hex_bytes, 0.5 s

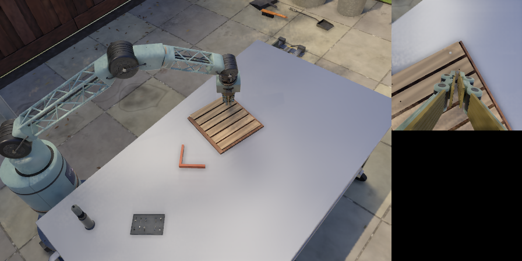R 41 1334 1258, 0 96 27, 100 1 -4, 6. Base. Camera 1404, -8 78 62, 99 10 0

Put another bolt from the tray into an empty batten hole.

83B83C87A7FF832813FFE800800800
